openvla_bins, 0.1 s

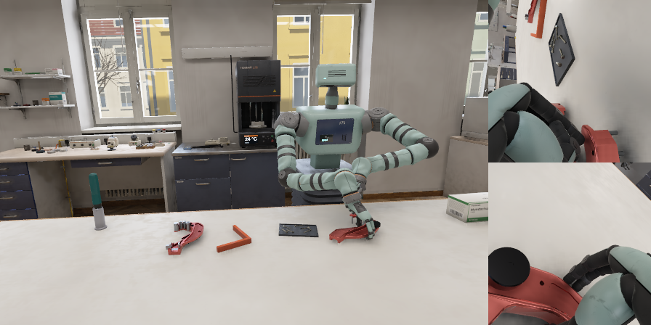R 443 255 1058, 15 92 36, 26 32 -91, 49, tips 13 10 105, 18 71 106, 3 72 105. L 442 198 1159, 18 94 -27, 95 -10 30, 0, tips 17 -37 68, 14 -41 104, 5 -37 63. Base. Camera 515, -3 -97 -22

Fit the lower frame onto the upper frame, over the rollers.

128 128 128 128 128 128 59 128 130 127 128 126 127 128 126 128 128 128 128 128 128 128 0 128 128 128 128 129 128 128 128 128 128 128 128
